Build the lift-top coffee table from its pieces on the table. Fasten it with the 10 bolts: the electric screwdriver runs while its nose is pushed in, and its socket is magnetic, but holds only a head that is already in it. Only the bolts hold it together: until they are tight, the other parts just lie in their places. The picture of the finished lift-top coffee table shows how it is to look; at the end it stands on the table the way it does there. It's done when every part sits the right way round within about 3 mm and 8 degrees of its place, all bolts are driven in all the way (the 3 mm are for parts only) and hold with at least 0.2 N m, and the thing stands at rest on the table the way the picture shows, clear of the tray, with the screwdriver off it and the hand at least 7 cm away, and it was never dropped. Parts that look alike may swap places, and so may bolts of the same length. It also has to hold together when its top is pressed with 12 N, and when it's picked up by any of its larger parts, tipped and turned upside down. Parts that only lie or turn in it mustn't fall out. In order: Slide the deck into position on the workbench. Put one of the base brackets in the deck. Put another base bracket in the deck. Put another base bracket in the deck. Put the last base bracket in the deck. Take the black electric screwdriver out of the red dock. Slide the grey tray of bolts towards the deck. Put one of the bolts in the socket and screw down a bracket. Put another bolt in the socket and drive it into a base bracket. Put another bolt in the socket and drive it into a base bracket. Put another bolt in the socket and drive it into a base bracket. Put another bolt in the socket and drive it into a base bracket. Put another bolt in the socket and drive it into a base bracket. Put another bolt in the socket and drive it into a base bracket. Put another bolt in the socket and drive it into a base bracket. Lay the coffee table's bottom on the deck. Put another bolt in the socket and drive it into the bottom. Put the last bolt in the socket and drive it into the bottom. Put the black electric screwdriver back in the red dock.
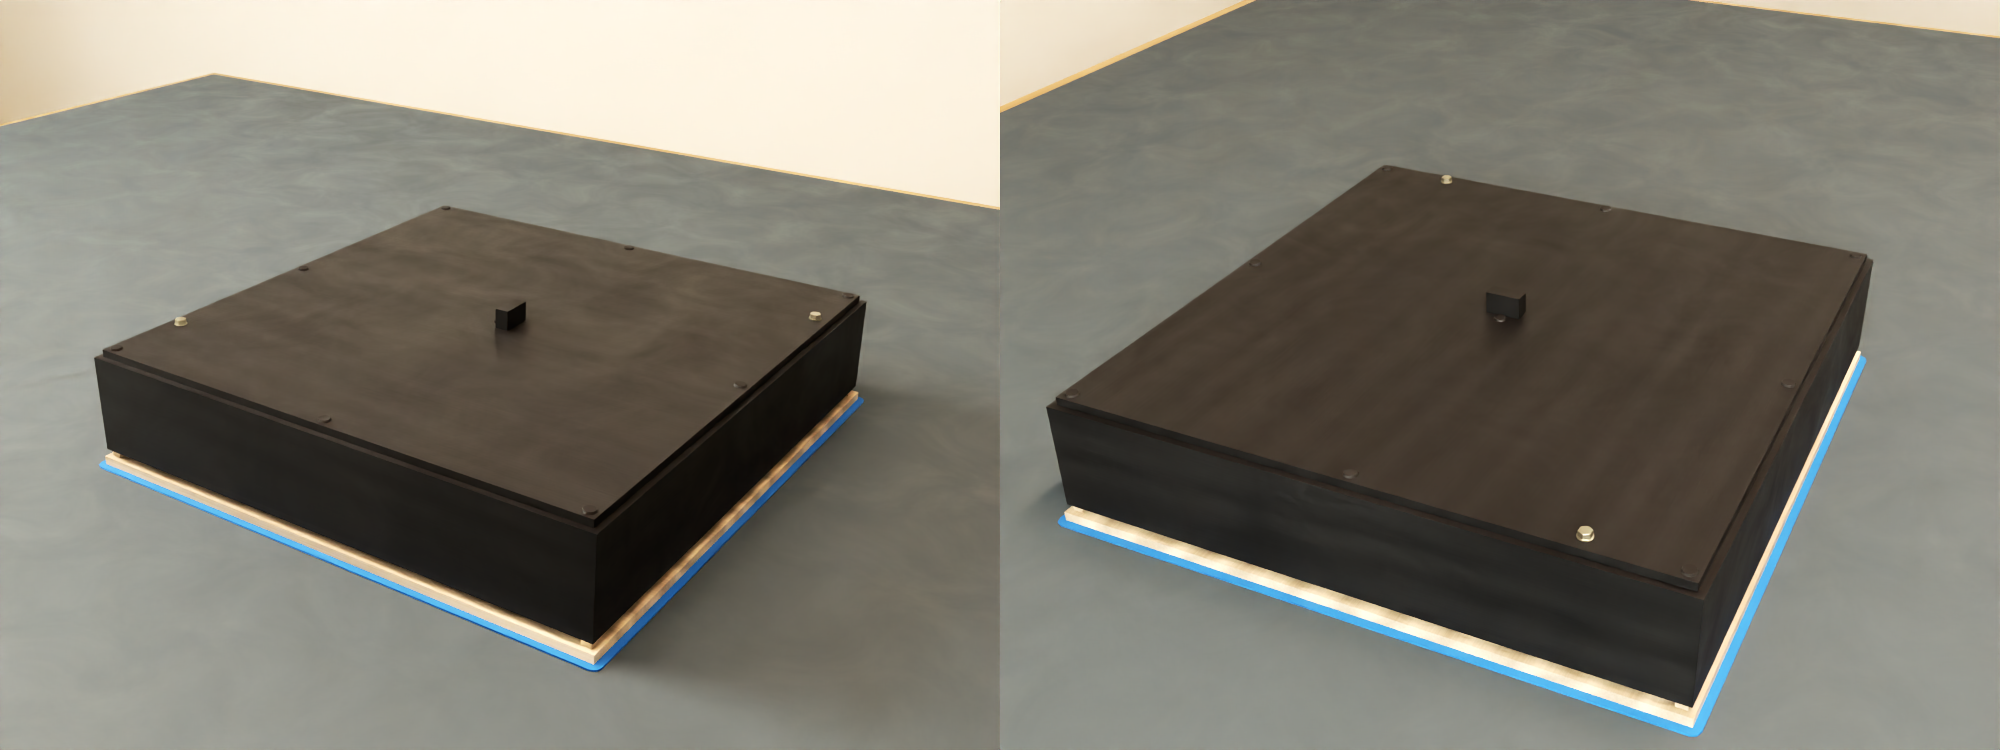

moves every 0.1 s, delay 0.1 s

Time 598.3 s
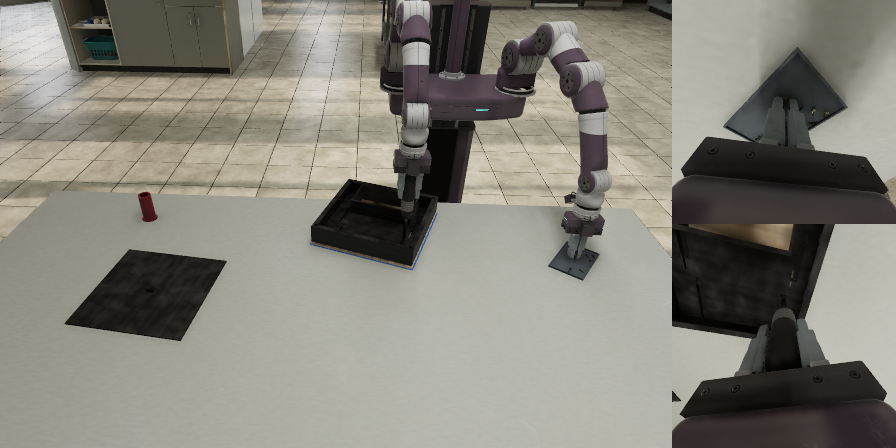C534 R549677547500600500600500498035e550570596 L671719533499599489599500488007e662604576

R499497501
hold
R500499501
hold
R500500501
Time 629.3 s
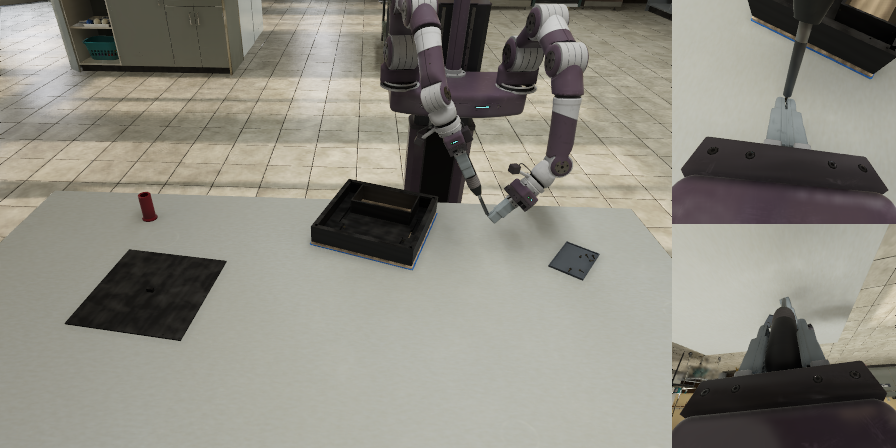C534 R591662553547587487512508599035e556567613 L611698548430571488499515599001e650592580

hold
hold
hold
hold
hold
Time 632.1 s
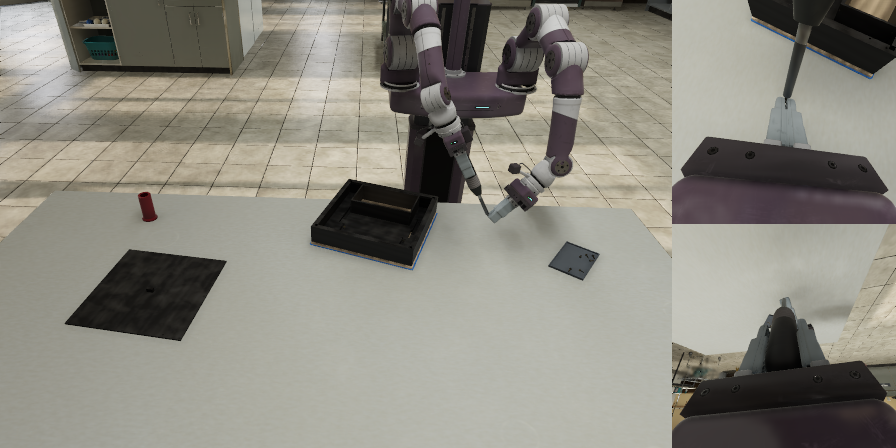C534 R591662553548587487512508599035e556568613 L611697548430571488499515599001e650592580

hold
hold
hold
hold
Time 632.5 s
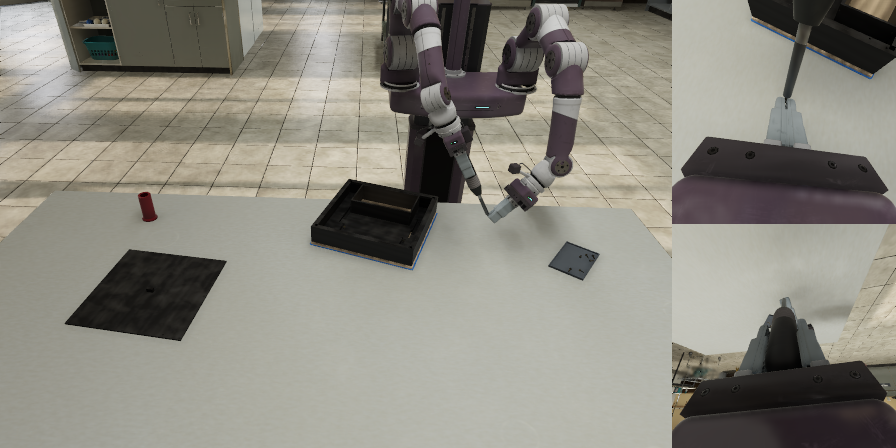C534 R591662553548587487512508599035e556568613 L611697548430571488499515599001e650592580

hold
hold
hold
hold
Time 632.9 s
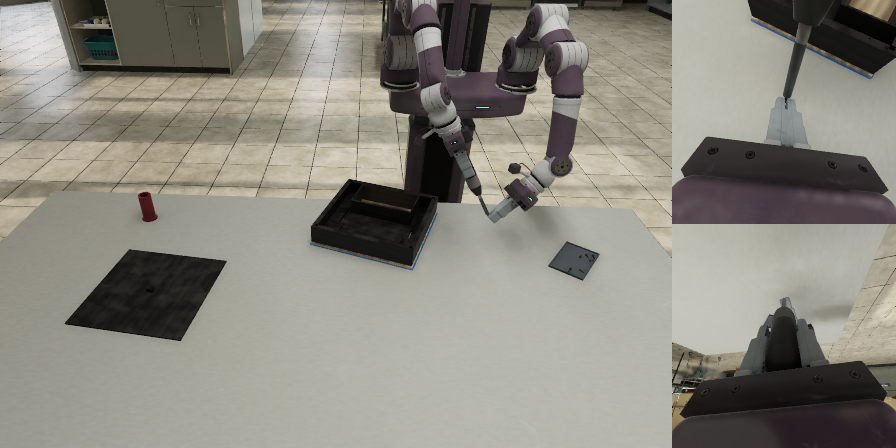C534 R591662553548587487512508599035e556568613 L611697548430571488499515599001e650592580

hold
hold
hold
hold
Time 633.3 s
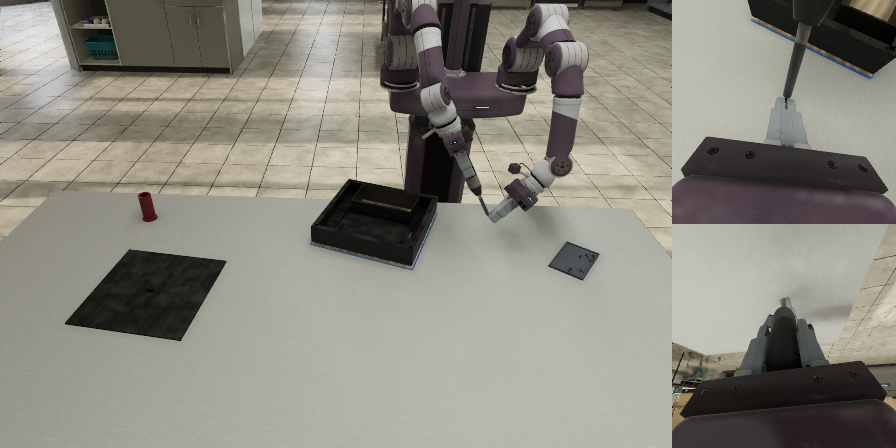C534 R591662553548587487512508599035e556568613 L611697548430571488499515599001e650592580

hold
hold
hold
hold
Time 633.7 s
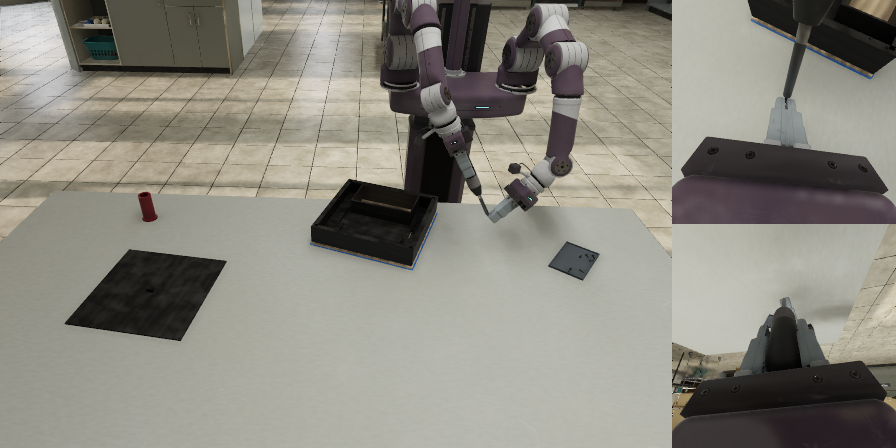C534 R591662553548587487512508599035e556568613 L611697548430571488499515599001e650592580

hold
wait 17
L500499501500500500514
L499500501500500500509
hold
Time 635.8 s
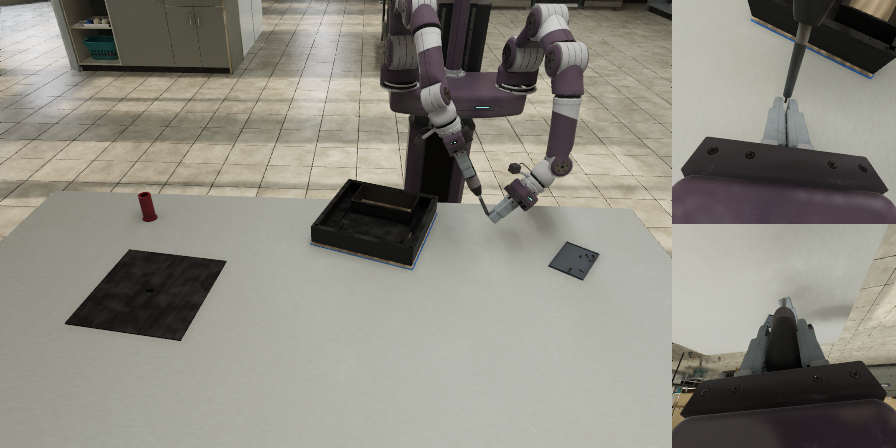C534 R591662553548587487512508599035e556568613 L611697548430571488499515599016e650592580

hold
hold
L502498501
L504497502
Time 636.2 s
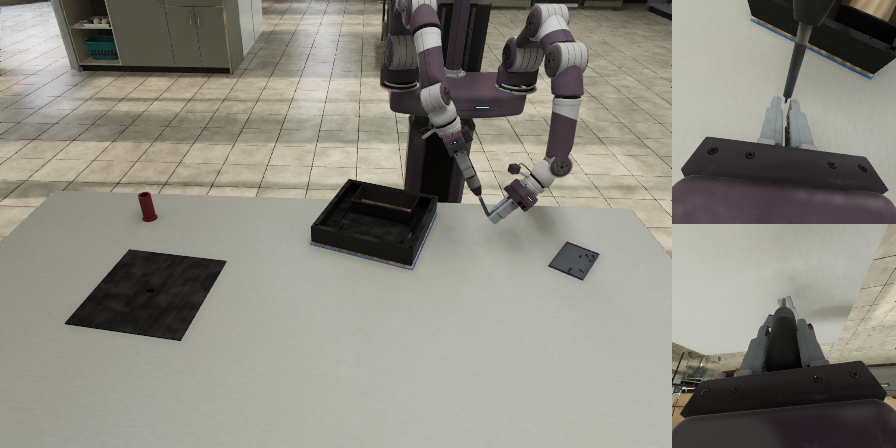C534 R591662553548587487512508599035e556568613 L611697548430571488499515599011e650592580

R499497501 L508497500498502499500
R498494502 L514496498494504498500
R494492500501503500500e499491497 L519497493488509495500
R489490497503507501500 L522500489482515492497
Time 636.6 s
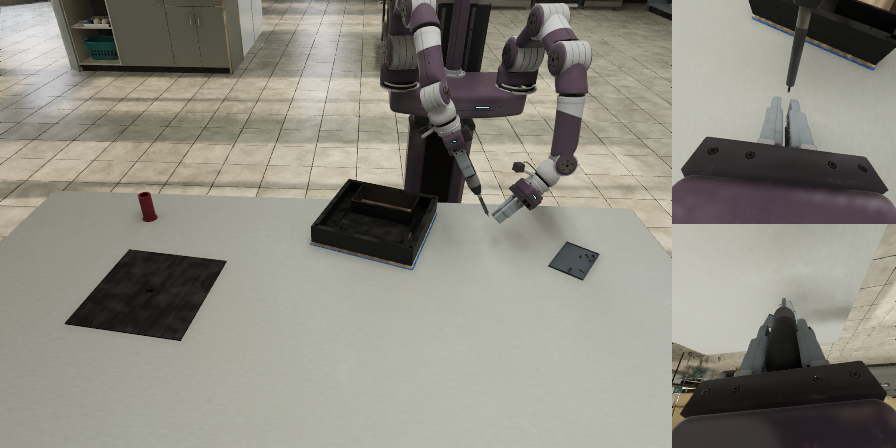C534 R590661553548587487512508599035e556567614 L615696548431571487503520598011e652591581

R482492492506513503500 L523504484477521489505
R476497489509519504500 L523506482474524487500
R472497485511525505500 L525506479472527485500
R468498483512529506500 L526506478472530484500
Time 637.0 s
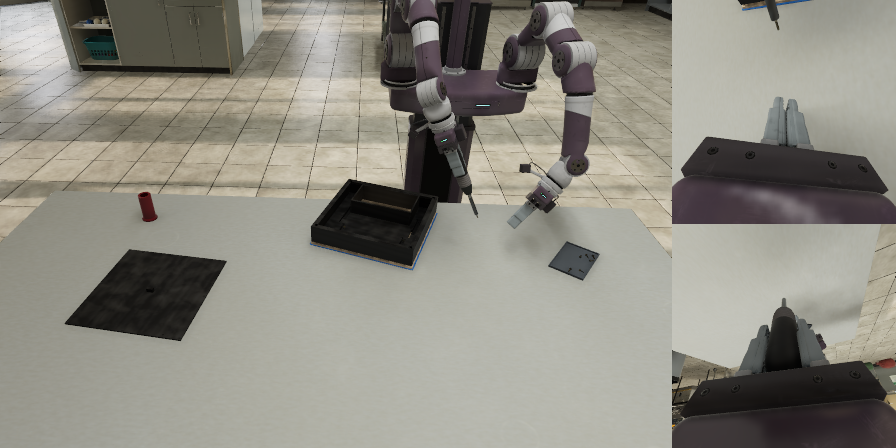C534 R583659549541590487533498594035e555563611 L625698541438577483537548580006e656592581

R467498483511530507500 L527505479473530483500
R467499485510530506500 L528504479474530483500
R468498487509529506500 L527503481476530483500
R469497488509529506500 L526503481478530483500
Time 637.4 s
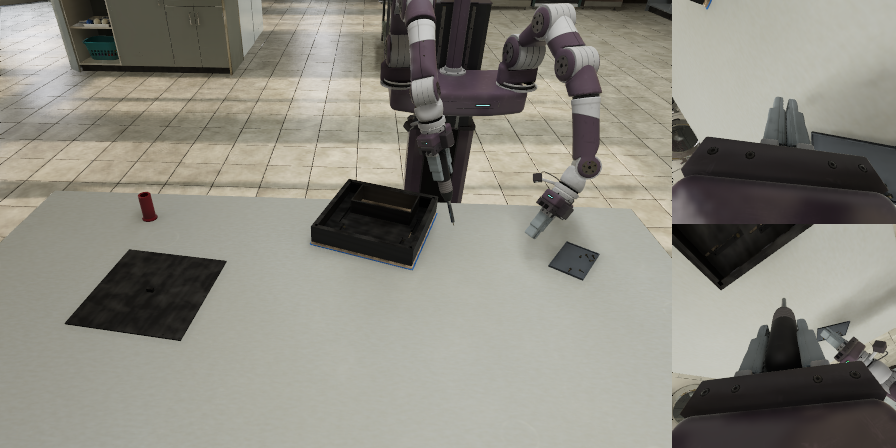C534 R569659543527596488569489571035e552562605 L636701531448582477575557533006e659595582

R469497487508530507500 L526504481478530482500
R467495487507531508500 L528503480478532480500
R467494488506531507500 L529503481480533480500
R468493489505530507500 L529502481481533480500
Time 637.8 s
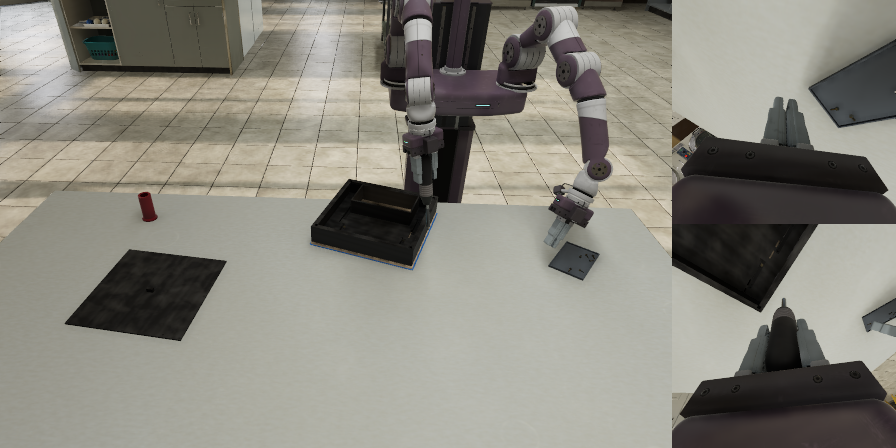C534 R556658537512599491593491535035e550562600 L648703523458587472591537479006e661599582

R471497491505527507500 L525504483484530481500
R475501491504523506500e495506484 L521505486487526484500
R481509493503516505500 L516507490490519487500
R489516495502509503500e497511483 L511511494494512491500
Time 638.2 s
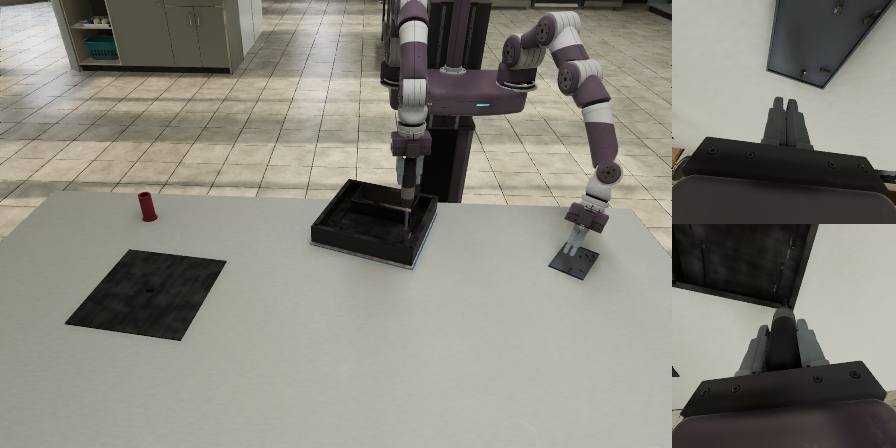C534 R545658533501600496600499499035e548564595 L658705515468589469578507438006e663604582

R495520497502504501500 L505511498497506496500
R499521498 L502507500
R500517500501500500500 L500504501
R500511501501500500500
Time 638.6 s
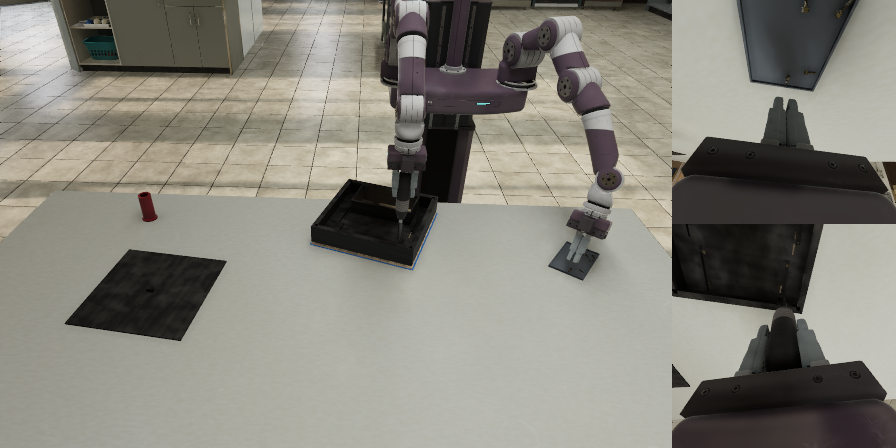C534 R543667531499600499600501493035e547569589 L660709514470590468573500432006e664609581

R499504501
hold
hold
hold
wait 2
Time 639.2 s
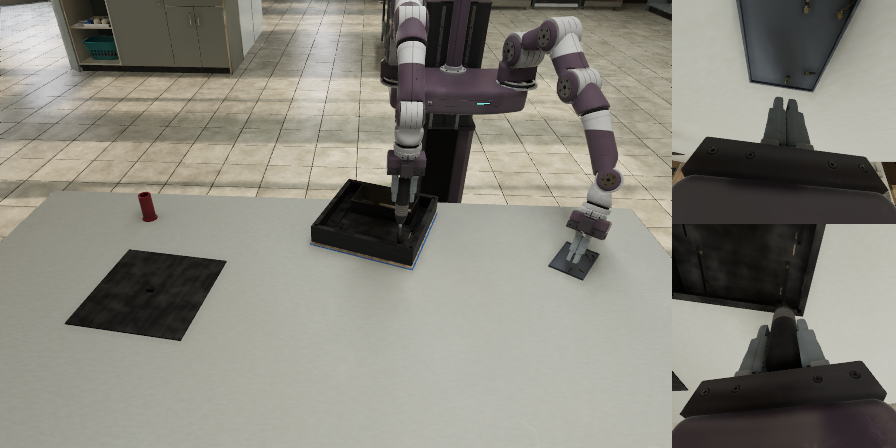C534 R543670531499600500600501493035e547572588 L660709514470590468573500432006e664609581

R500498501
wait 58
R500500501
R499505501
R499509502 L500501501
R498511502 L500504501
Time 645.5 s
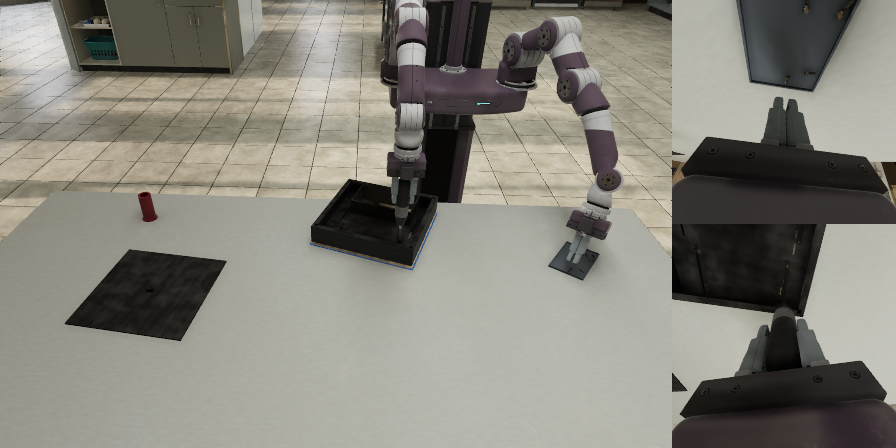C534 R543672531499600500600501493035e547572587 L660709514470590468573500432006e664609581

R499509502 L500508501
R500505502 L499512501
R500502502 L499513501
R500500502 L499510501
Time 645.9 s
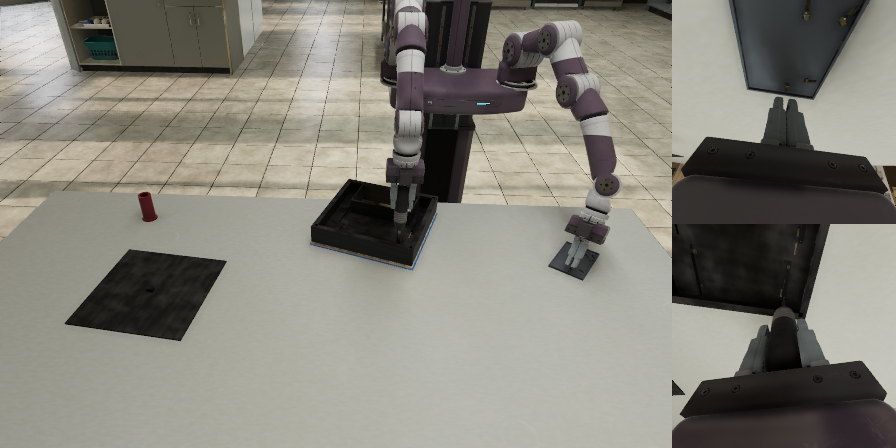C534 R542676531499600500600501493035e547575586 L660714514470590468573500432006e664613581

R500500501 L500507501
L500506502
R499499501 L500505502
R499499501 L499503501
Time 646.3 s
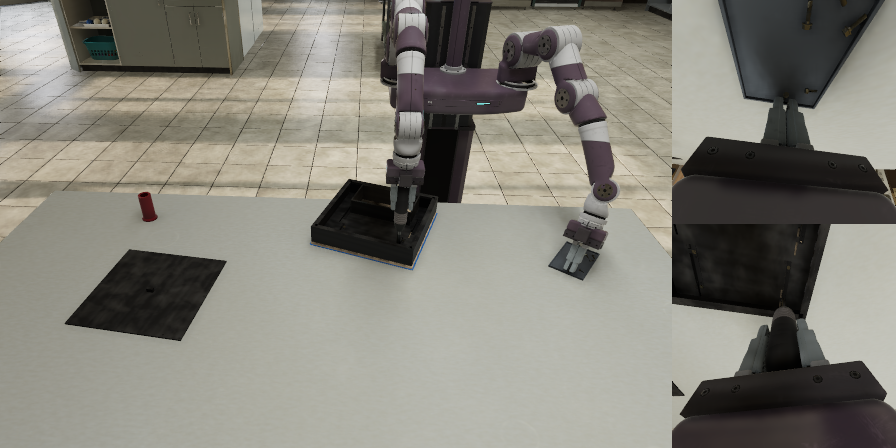C534 R542676531499600500600501493035e547576586 L660718514470590468573500432006e664617581

L499501501
hold
hold
R500498501
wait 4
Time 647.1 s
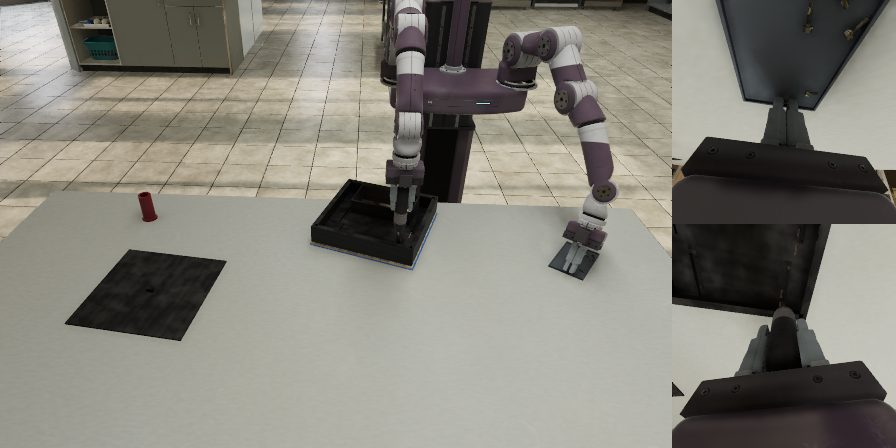C534 R542677532499600500600501493035e547576586 L660718514470590467573500432006e664617581

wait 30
L499500501500500500495
R500499501
R500500501
R500501501 L500499502
R500501501
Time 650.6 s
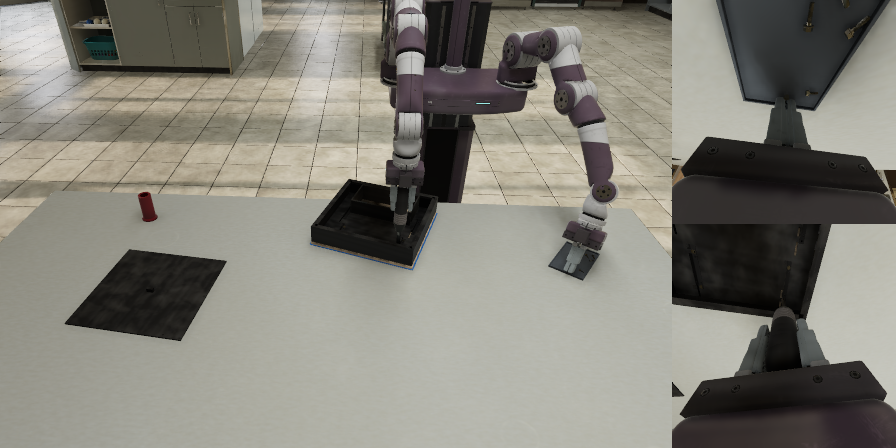C534 R542677532499600500600501493035e547576586 L660718514470590468573500432002e664617581

R500501502 L500498501
R499501502 L500497501
R499502502 L500494502
R499503501 L500493502
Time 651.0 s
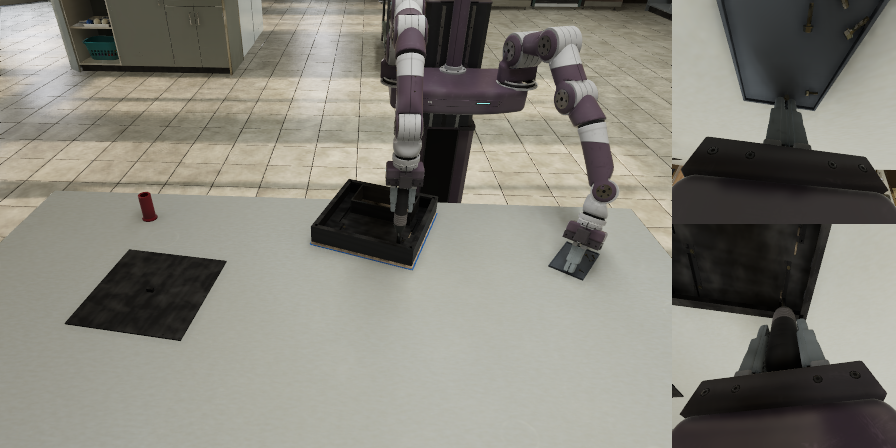C534 R542678532500600500600500493035e546577586 L660718514470590468573500432002e664616581

R500503501 L501494503
L502497504
L503498506
R500502501 L503499507
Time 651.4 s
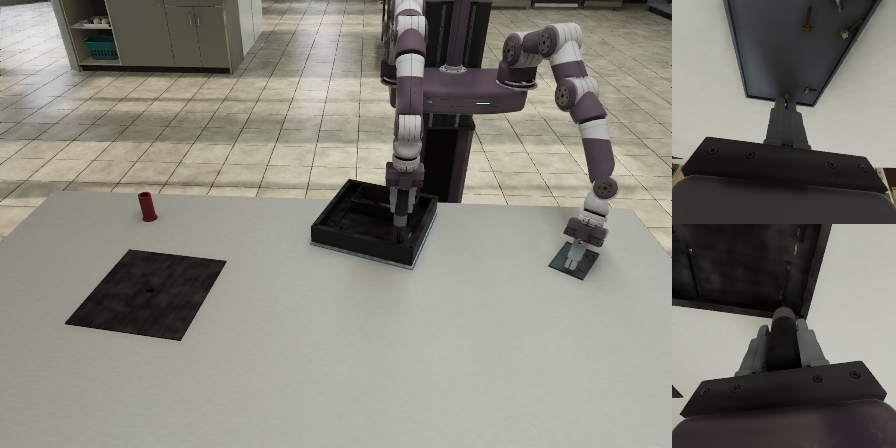C534 R542678532499600500600501493035e546577585 L661716515470590467573500432002e664615581

L503500506
L503501506
R499502502 L502503504
L501503502
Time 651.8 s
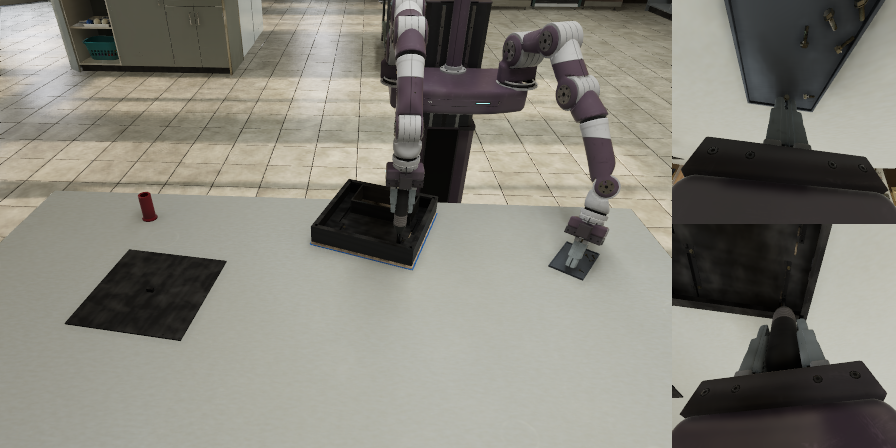C534 R542678531499600500600501493035e546577585 L662716517470590468573500432002e665615582

L500503501
R500503501 L500501501500500499514
L499500501500500499505
hold
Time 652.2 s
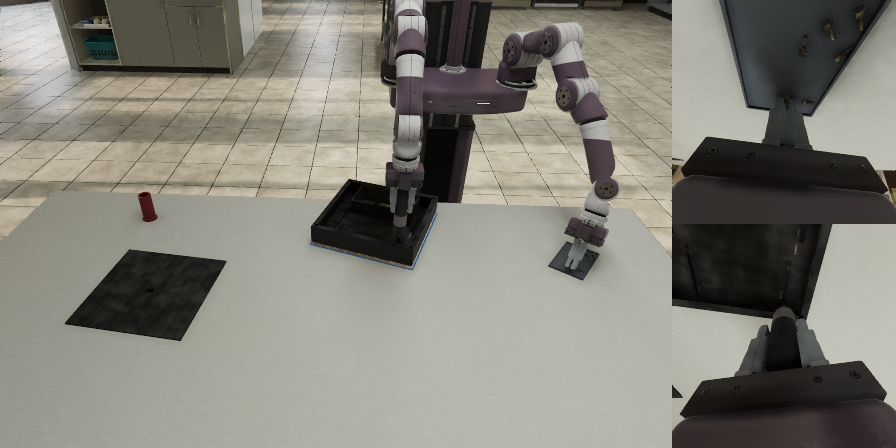C534 R542678531500600500600500493035e546577585 L663718517470590468573500432016e665616582

hold
hold
R499503502 L499500501504500497500
L499501501508500493500
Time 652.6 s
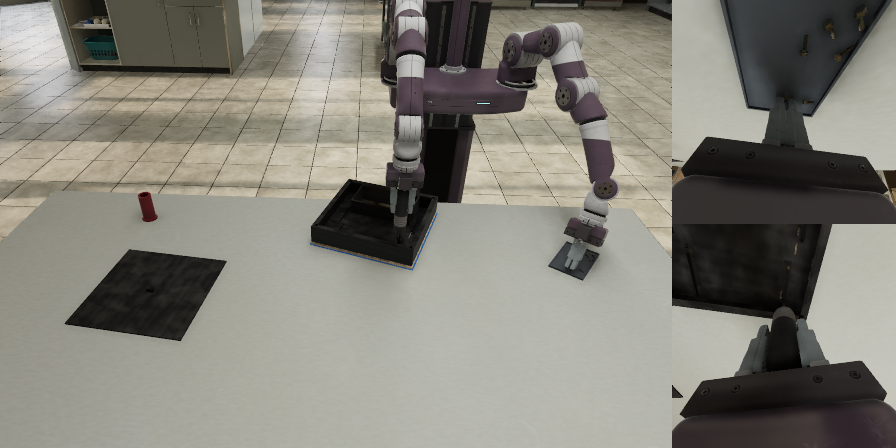C534 R542679531499600500600501493035e547578585 L662718517471590468573500432004e665616582

L499501501511500490500
L500501501512500489500
R500503502 L500501501512500488500
L500501501511500489500
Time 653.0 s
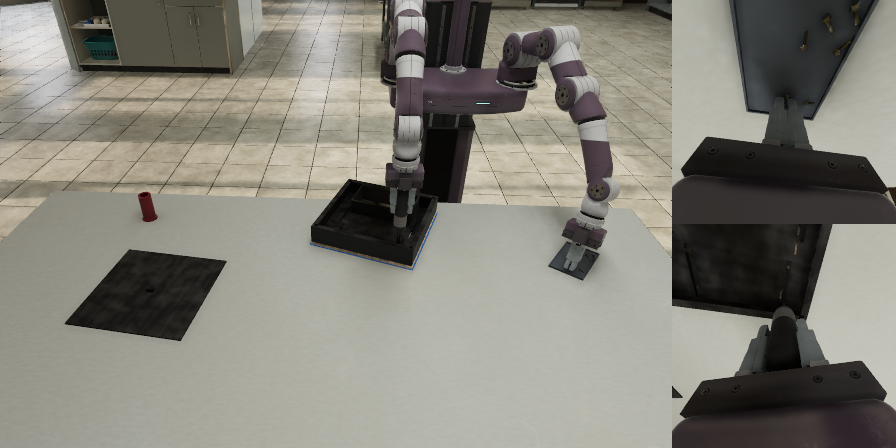C534 R542679531500600500600500493035e546578585 L662719518482596481573500432004e662613576

L500501501508500492500
hold
hold
hold
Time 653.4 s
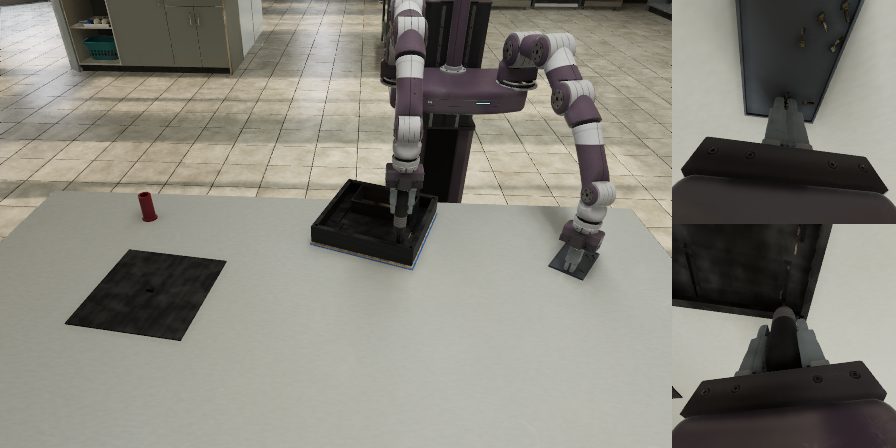C534 R542679532500600499600500493035e546577585 L662719518493599492573500432004e658615573

hold
L500499501500500500495
hold
R500502502
